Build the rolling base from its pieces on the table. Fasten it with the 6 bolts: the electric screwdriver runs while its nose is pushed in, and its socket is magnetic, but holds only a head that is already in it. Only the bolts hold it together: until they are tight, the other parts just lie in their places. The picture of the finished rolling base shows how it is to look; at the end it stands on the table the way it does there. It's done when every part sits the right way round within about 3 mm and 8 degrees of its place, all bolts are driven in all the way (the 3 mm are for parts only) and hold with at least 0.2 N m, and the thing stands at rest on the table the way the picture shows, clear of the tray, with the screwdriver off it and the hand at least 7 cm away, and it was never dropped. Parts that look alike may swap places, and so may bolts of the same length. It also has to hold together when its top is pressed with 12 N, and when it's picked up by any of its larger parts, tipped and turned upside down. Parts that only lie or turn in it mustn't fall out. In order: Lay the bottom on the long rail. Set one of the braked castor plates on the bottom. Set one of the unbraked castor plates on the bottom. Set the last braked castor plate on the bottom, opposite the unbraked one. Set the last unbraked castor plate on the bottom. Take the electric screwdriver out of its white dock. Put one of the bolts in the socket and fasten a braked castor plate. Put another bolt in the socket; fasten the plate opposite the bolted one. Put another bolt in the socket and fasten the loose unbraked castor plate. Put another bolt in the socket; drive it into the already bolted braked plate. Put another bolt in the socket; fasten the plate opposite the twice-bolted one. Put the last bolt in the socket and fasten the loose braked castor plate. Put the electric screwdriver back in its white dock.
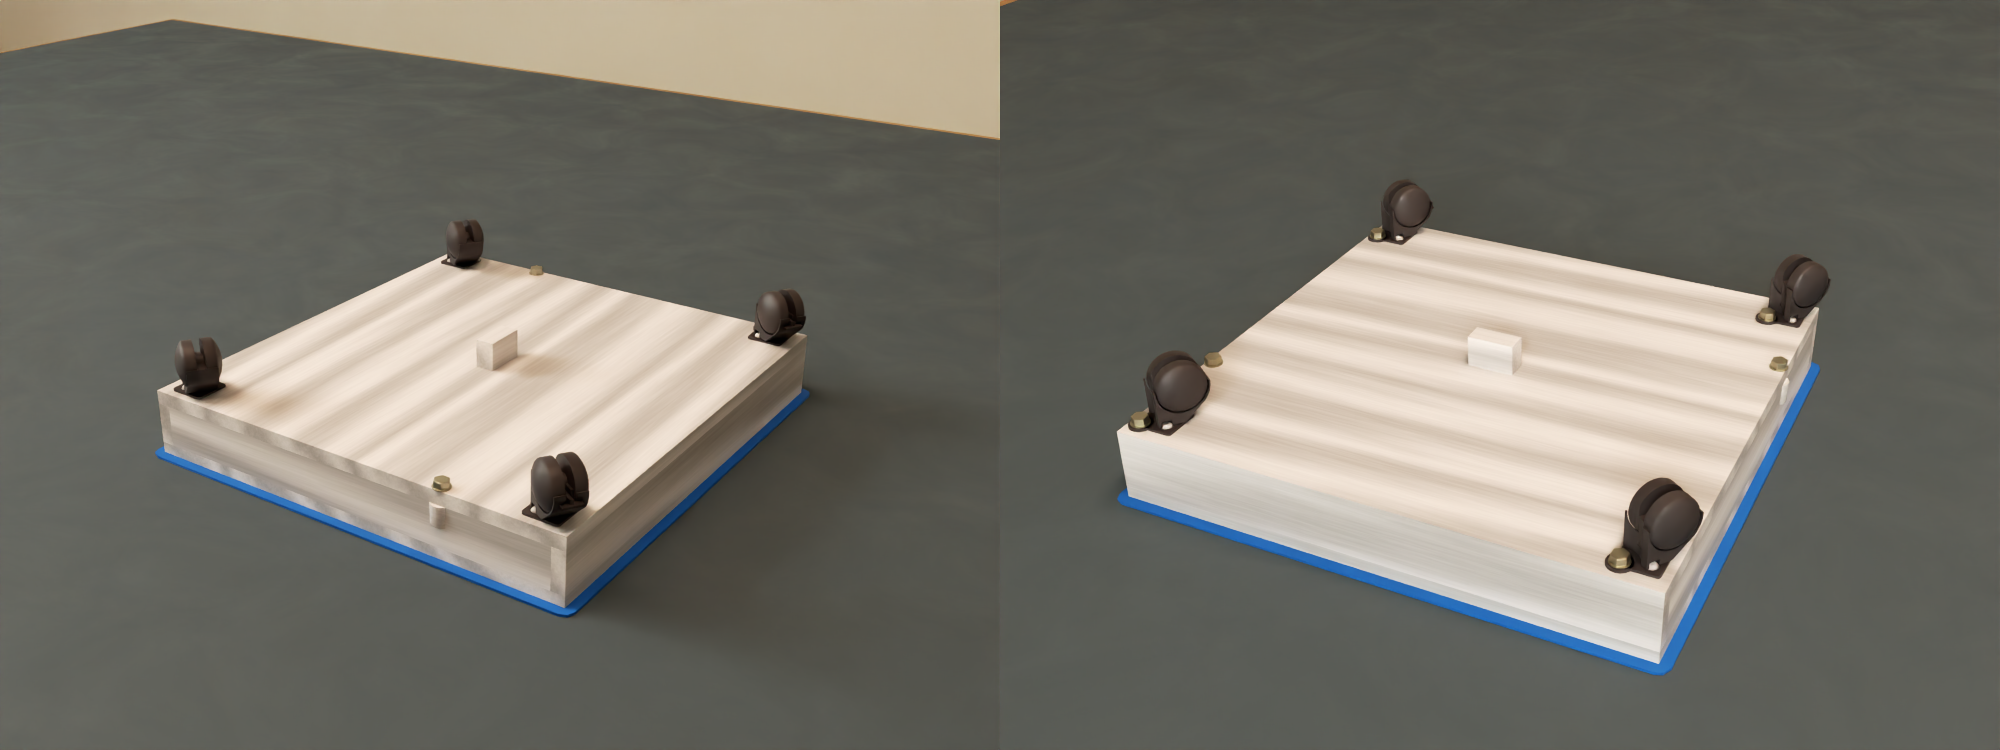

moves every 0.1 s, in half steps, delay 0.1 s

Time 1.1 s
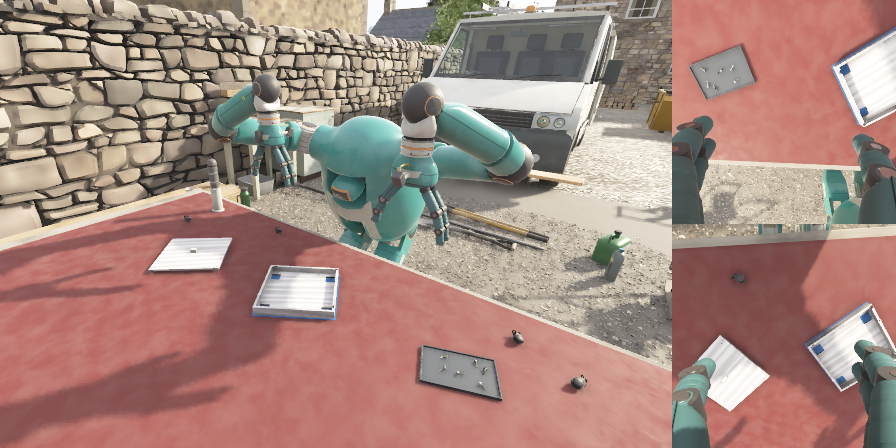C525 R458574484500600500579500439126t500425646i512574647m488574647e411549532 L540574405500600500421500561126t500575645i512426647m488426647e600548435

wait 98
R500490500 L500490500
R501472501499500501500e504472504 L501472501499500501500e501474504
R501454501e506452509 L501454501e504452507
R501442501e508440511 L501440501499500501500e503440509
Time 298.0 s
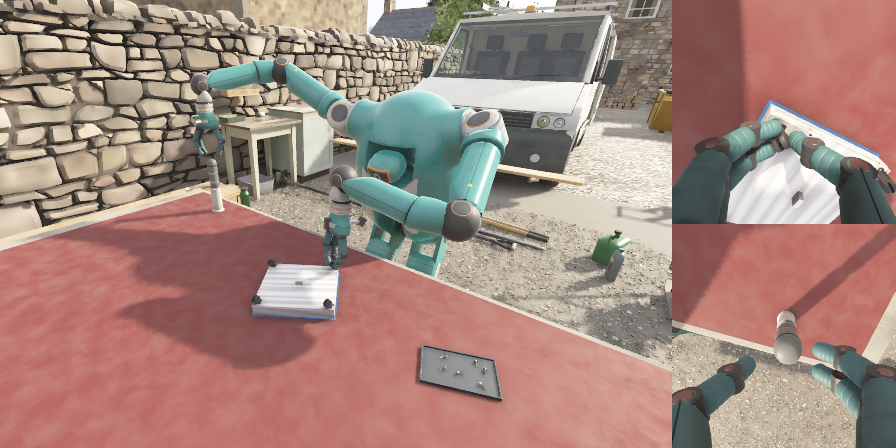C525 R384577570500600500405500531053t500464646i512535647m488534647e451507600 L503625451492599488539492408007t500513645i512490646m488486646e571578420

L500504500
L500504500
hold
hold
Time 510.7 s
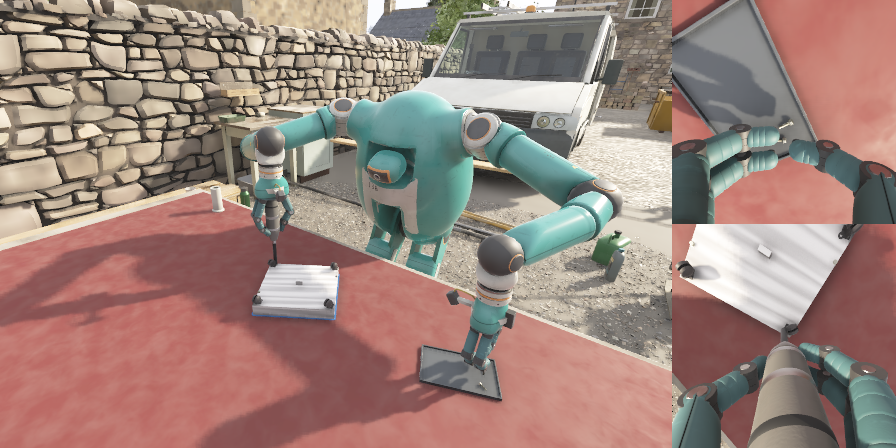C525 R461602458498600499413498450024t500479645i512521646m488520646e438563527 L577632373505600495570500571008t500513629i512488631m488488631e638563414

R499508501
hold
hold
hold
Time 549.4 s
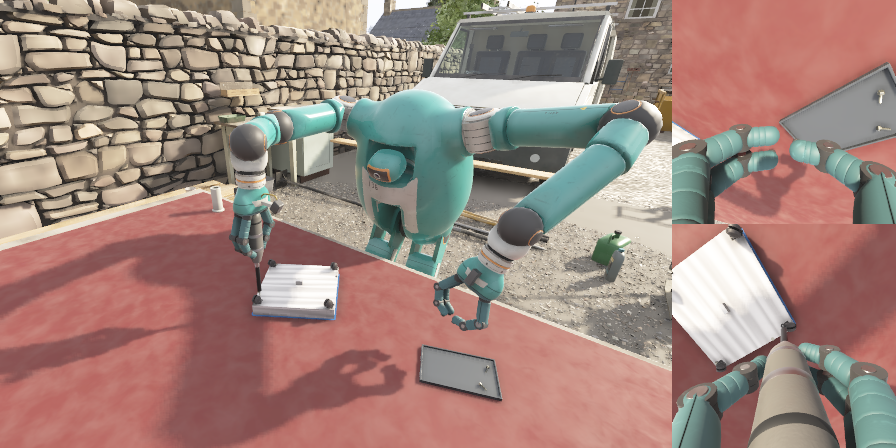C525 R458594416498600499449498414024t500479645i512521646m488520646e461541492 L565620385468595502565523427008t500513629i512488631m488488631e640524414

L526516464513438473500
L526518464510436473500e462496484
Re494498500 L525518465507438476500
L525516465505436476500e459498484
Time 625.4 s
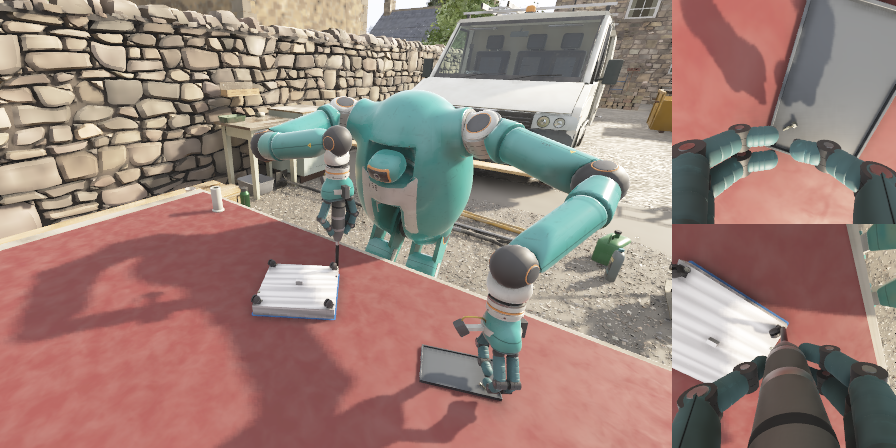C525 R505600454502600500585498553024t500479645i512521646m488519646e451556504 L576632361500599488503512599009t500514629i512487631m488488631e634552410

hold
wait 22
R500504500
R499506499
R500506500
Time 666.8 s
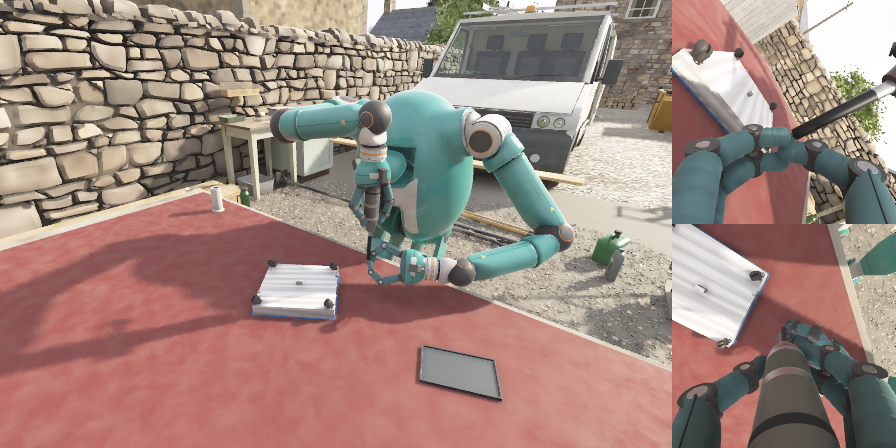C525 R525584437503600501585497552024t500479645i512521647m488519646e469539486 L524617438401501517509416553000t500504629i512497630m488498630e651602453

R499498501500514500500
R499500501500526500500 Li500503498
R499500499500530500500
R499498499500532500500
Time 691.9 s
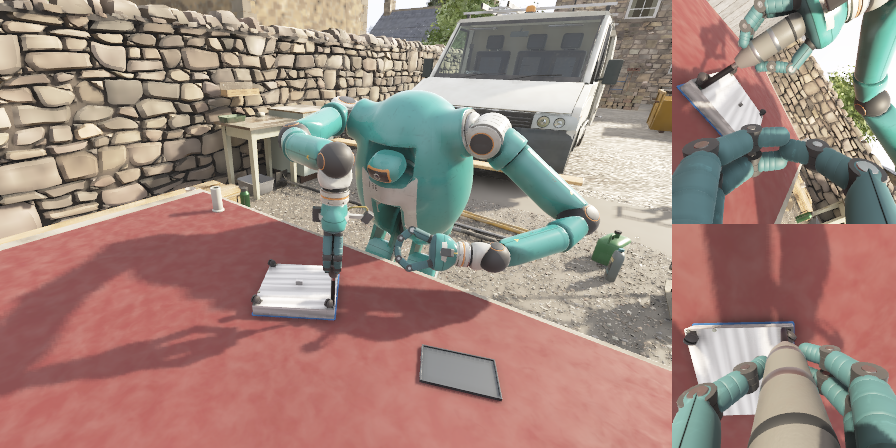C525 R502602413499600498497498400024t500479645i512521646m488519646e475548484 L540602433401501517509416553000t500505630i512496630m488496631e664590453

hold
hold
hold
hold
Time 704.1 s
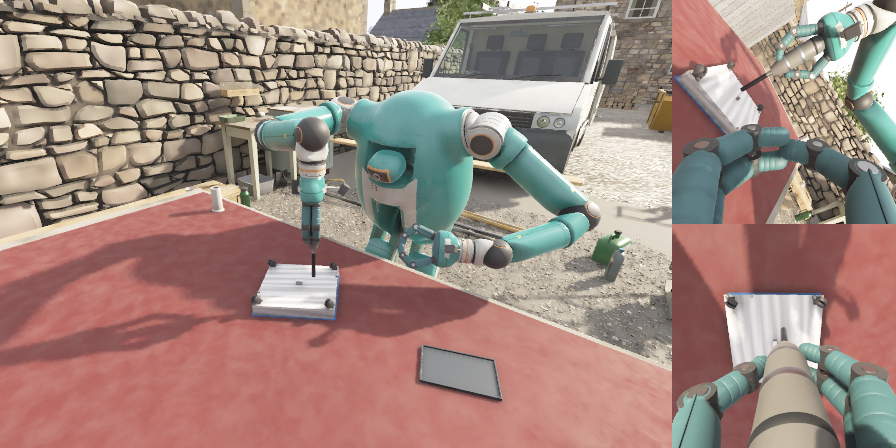C525 R486592434499600497501497400024t500479645i512521646m488519646e450546503 L543602436401501517509416553000t500505630i512496630m488496631e667589457

R436492584503490500500
R436490584500490500500
R436488584500490500500
R435488585501490499500
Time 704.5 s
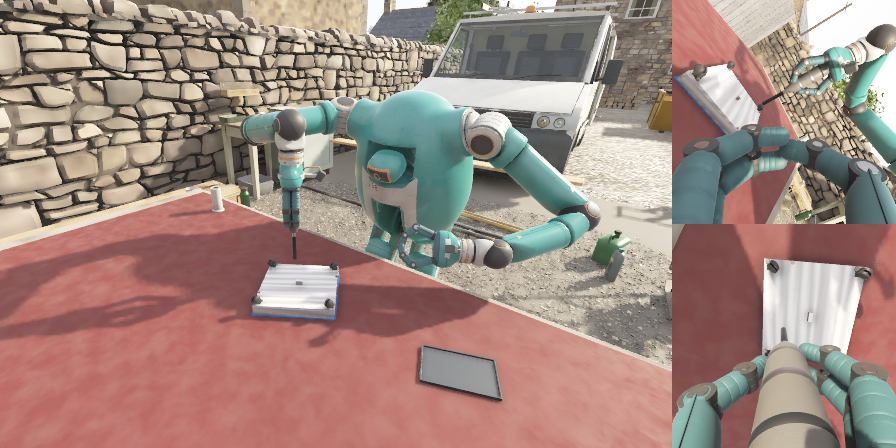C525 R470590454499600497509497400024t500479645i512521646m488519646e437547521 L543602436401501517509416553000t500505630i512496630m488496631e667589457

R436488584503492500500e460484594
R436490584503492500500
R438488582501490499500
R438486582500490500500
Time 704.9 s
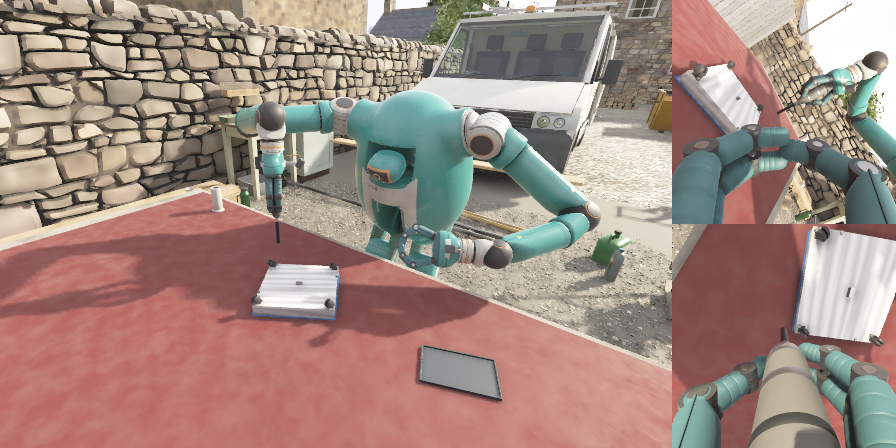C525 R458588470500600498515498401024t500479645i512521646m488519646e430543543 L543602436401501517509416553000t500505630i512496630m488496631e668589457

R438486585501490501500
R439488584503492500500
R438490582501492499500
R438490582500490500500
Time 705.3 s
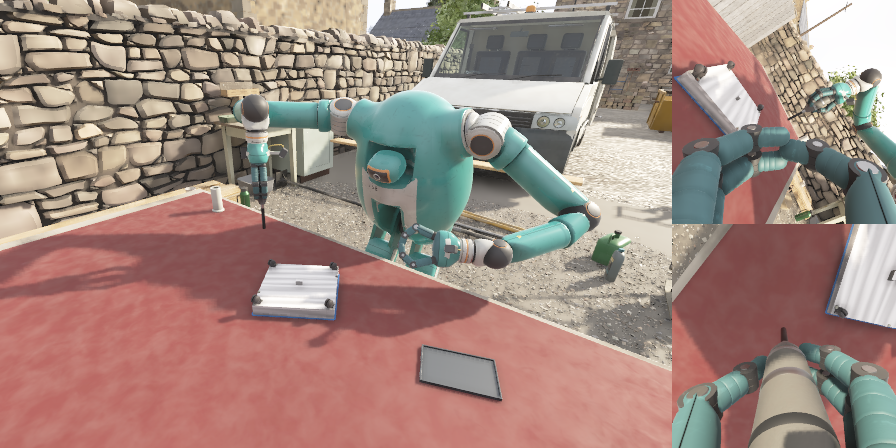C525 R445586489500600498522498402024t500479645i512521646m488519646e429538565 L543602436401501517509416553000t500505630i512496630m488496631e668589457

R438488582500490500500
R436488584501492501500
R436488584501492501500
R438488582500490500500
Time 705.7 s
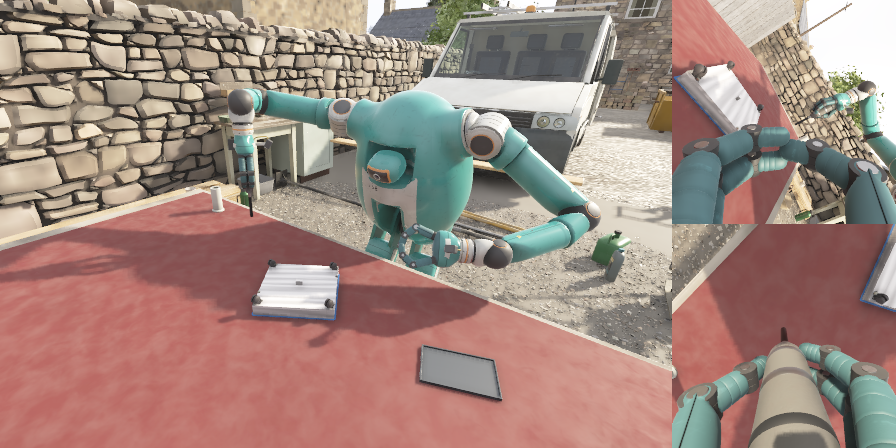C525 R431584507500600498528498404024t500479645i512521646m488519646e435528585 L543602436401501517509416553000t500505630i512496630m488496631e668589457

R435486582500490500500
R436488584500490500500
R438488582501490499500
R439488581501492501500
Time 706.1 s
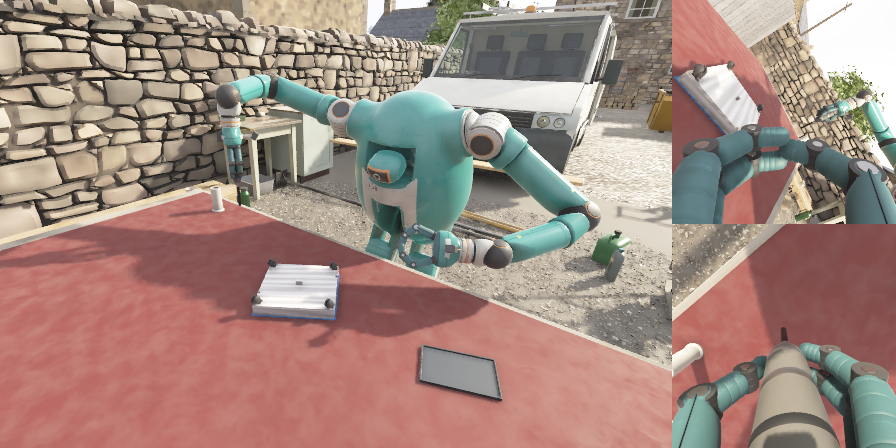C525 R417582525500600498535498406024t500479645i512521646m488519646e444515597 L543602436401500517509416553000t500505630i512496630m488496631e668589457

R438490582501492501500
R436488584500490500500e526474522
R435486585500490500500
R436486584501490501500
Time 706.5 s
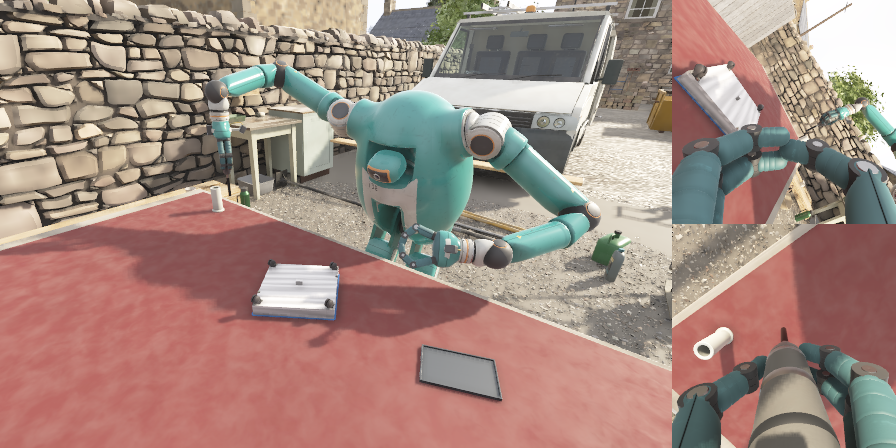C525 R401579545500600497542498409024t500479645i512521646m488519646e451508601 L543602436401500517509416553000t500505630i512496630m488496631e667589457

R439490584501490501500
R439488584501490501500
R438488582500492500500
R444494574500492500500
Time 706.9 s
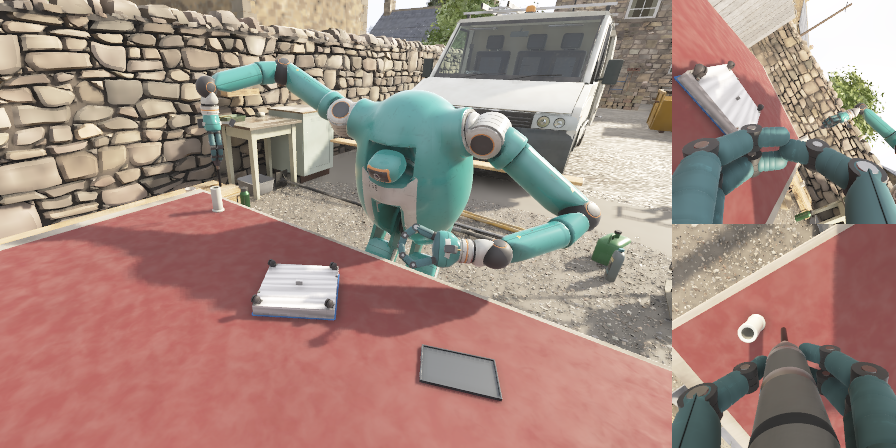C525 R388577563500600498548498413024t500479645i512521646m488519646e451508602 L543602436401501517509416553000t500505630i512496630m488496631e667589457

R461506552501494501500
R478512526501496501500
R491506511
hold
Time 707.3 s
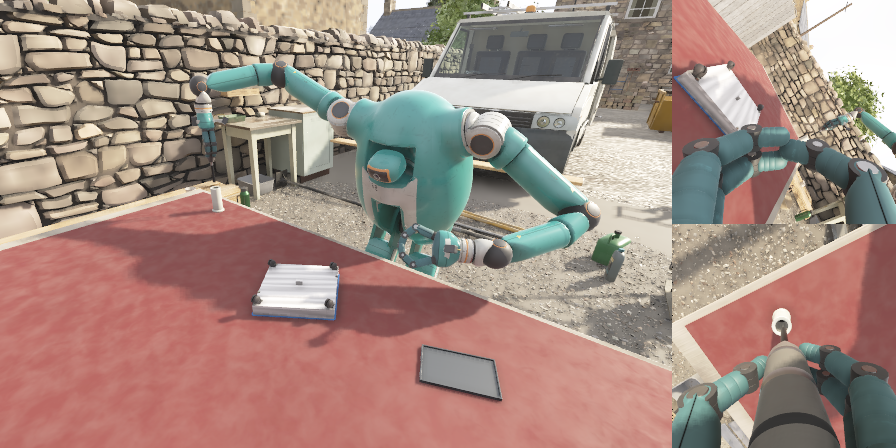C525 R382579571500600498551498414024t500479645i512521646m488519646e450510601 L543602436401501517509416553000t500505630i512496630m488496631e667589457

hold
hold
hold
hold
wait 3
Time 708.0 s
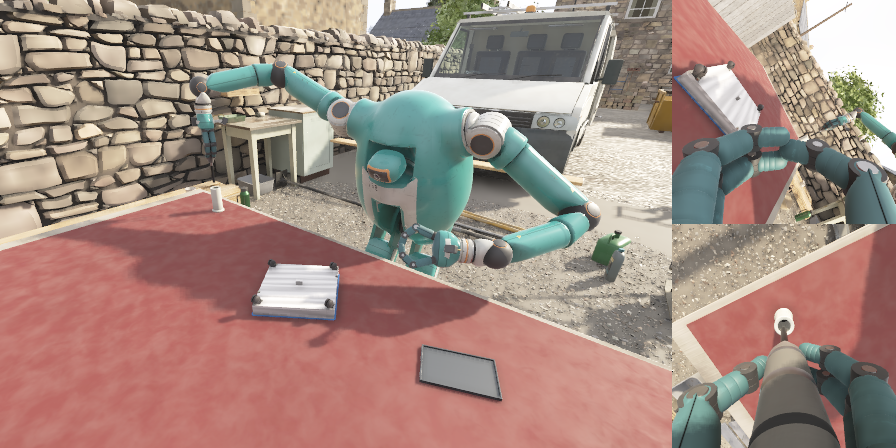C525 R382579571500600498551498414024t500479645i512521646m488519646e450510602 L543602436401501517509416553000t500505630i512496630m488496631e667589457

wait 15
R501500499
R501512499
R501530499
R501548499
R501560499
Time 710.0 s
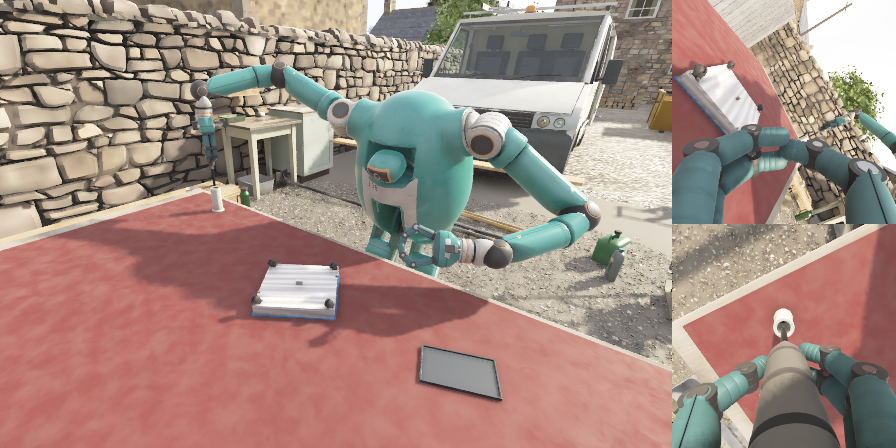C525 R382587571500600498551498414024t500479645i512521646m488519646e449511601 L543602436401501517509416553000t500505630i512496630m488496631e667589457

R501564499
R501564499
R501558501
R501548501
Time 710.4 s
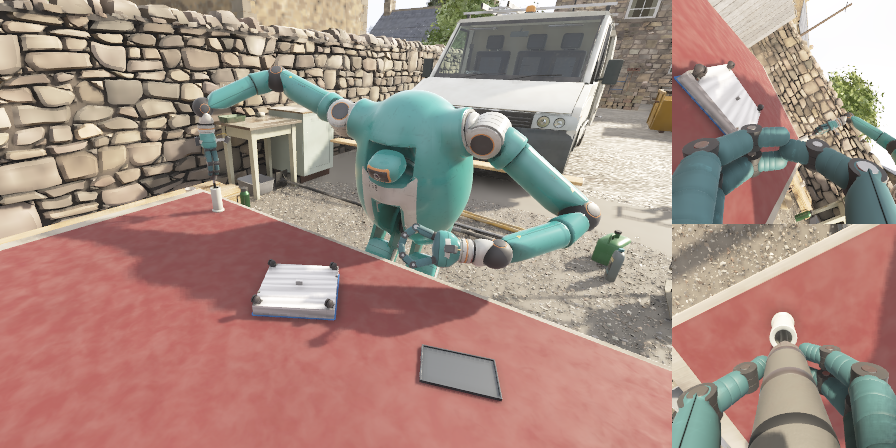C525 R382599570500600498551498414024t500479645i512521646m488519646e446515600 L543602436401501517509416553000t500505630i512496630m488496631e667589457

R501536501
R500526500
R500516500
R501514499
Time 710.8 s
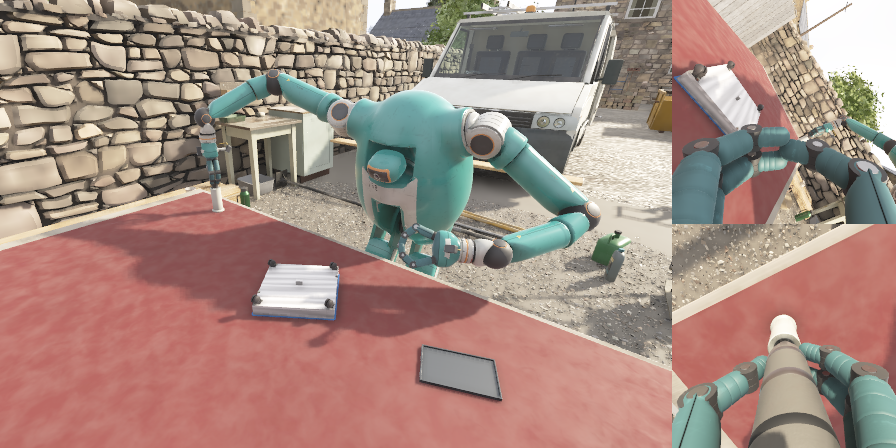C525 R382606571500600498551498414024t500479645i512521646m488519646e445517599 L543602436401501517509416553000t500505630i512496630m488496631e667589457

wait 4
R501500499t500519492i500482493m500488495
Rt500509497i500492497m500494498
Rt500499500i500501500m500501500
Rt500498500i500502500m500502500
Rt500498500i500503500m500503500
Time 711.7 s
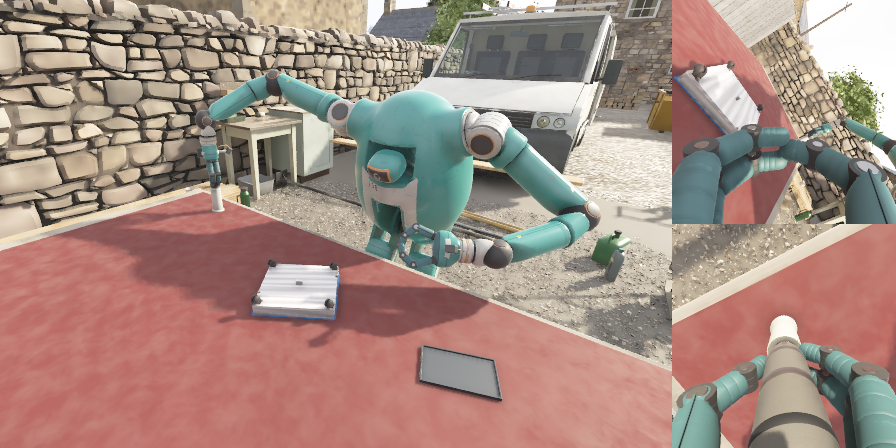C525 R382607571500600498551499414027t500477646i512522647m488520647e445518599 L543602436401501517509416553000t500505630i512496630m488496631e667589457

Rt500497500i500504500m500504500
Rt500491500i500509500m500511500
Rt500486500i500511500m500513500
Rt500489500
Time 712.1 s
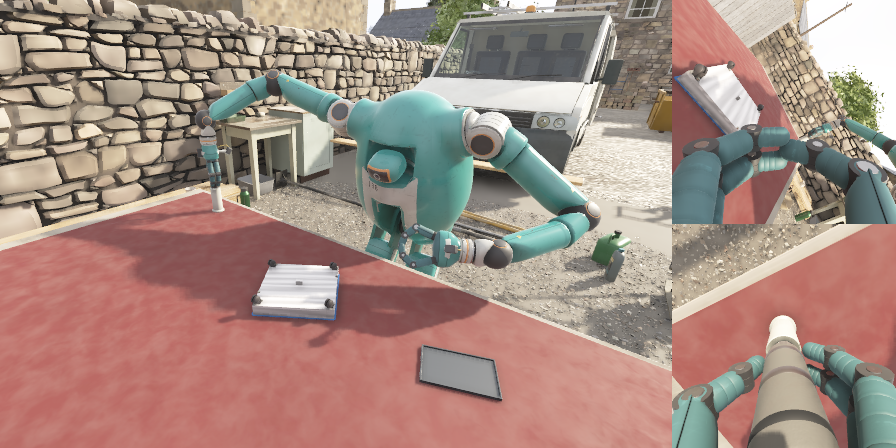C525 R383607570500600498551498414044t500469646i512530647m488529647e445517599 L543602436401501517509416553000t500505630i512496630m488496631e667589457

Rt500495500i500505500
hold
R500494500
R499484501
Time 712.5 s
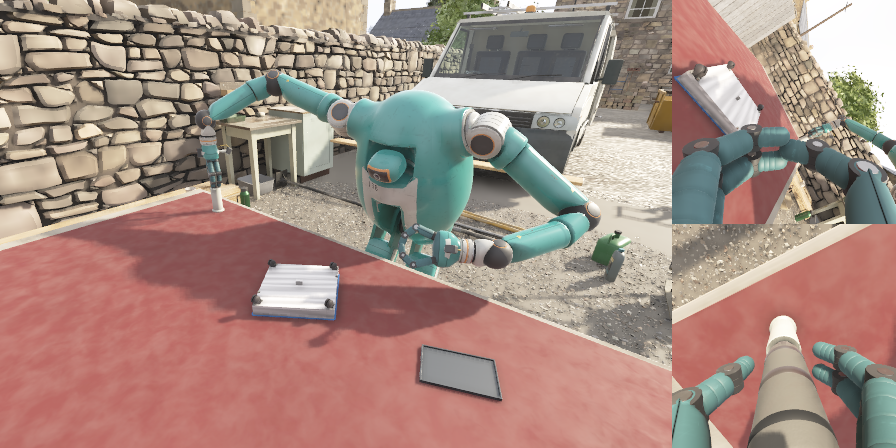C525 R383607571500600498551498414054t500463646i512535647m488535647e445517599 L543602436401501517509416553000t500505630i512496630m488496631e667589457

R497464500
R499444499
R500424500
R500408500
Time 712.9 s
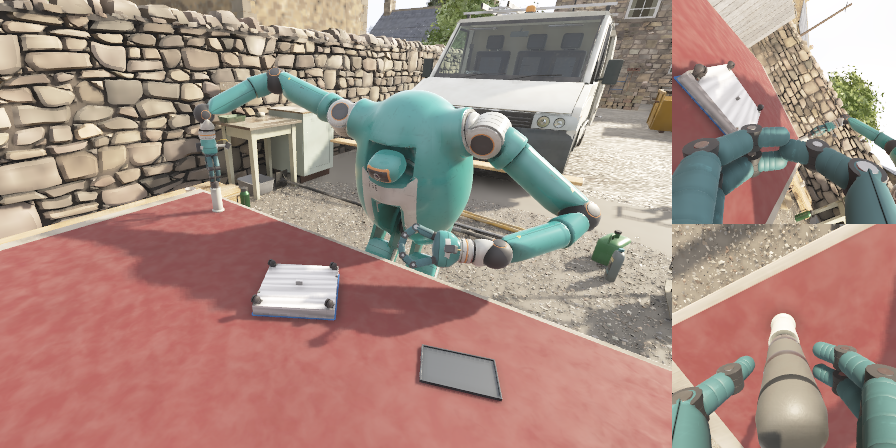C525 R382595570500600498551498414054t500463646i512535647m488535647e447513600 L543602436401501517509416553000t500505630i512496630m488496631e667589457

R499408501
R500422500
R500444500
R500464500
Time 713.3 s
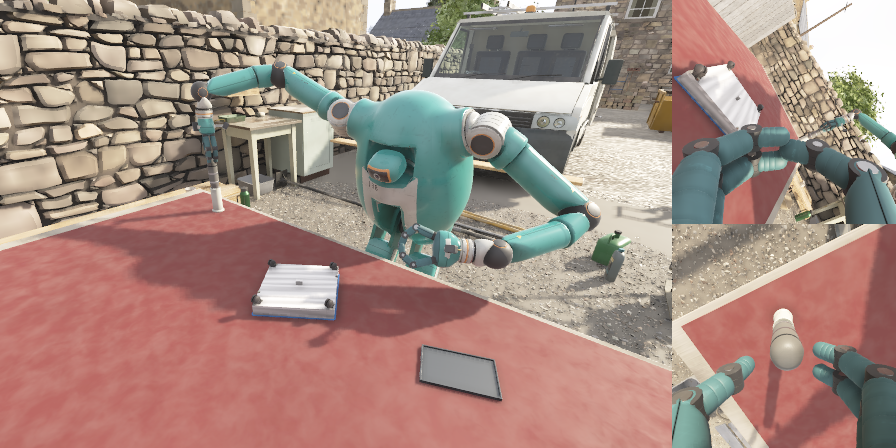C525 R382580570500600498551498414054t500463646i512535647m488535647e450509602 L543602436401501517509416553000t500505630i512496630m488496631e667589457

R500480500
hold
hold
hold
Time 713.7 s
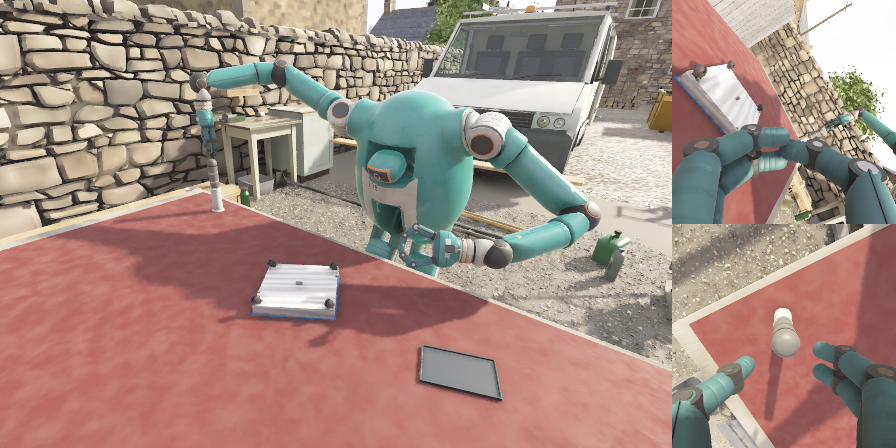C525 R382576571500600498551498414054t500463646i512535647m488535647e450509602 L543602436401501517509416553000t500505630i512496630m488496631e667589457

hold
hold
hold
hold
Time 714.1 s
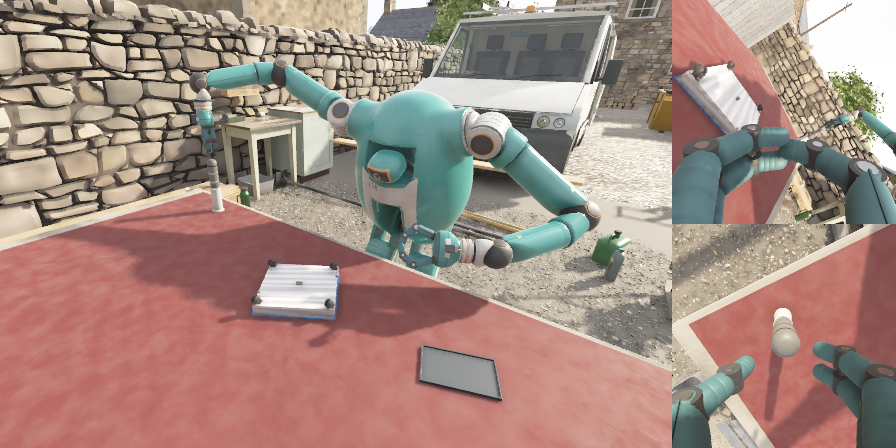C525 R382576571500600498551498414054t500463646i512535647m488535647e450509602 L543602436401501517509416553000t500505630i512496630m488496631e667589457

hold
hold
hold
hold
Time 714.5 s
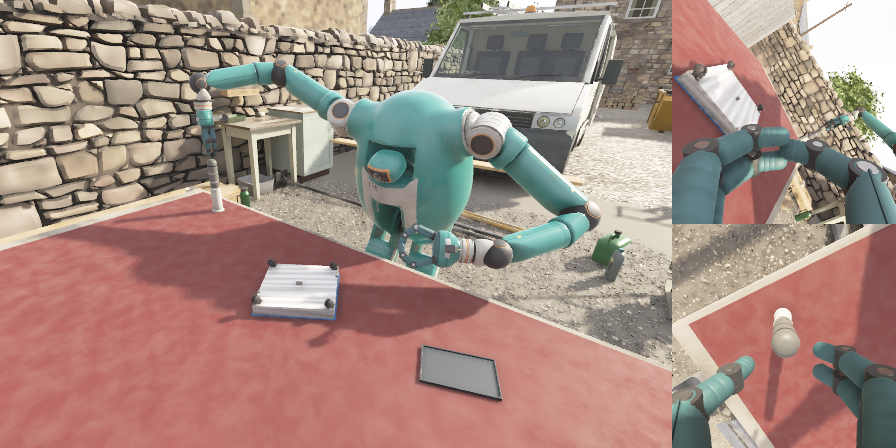C525 R382576571500600498551498414054t500463646i512535647m488535647e450509602 L543602436401501517509416553000t500505630i512496630m488496631e667589457

done
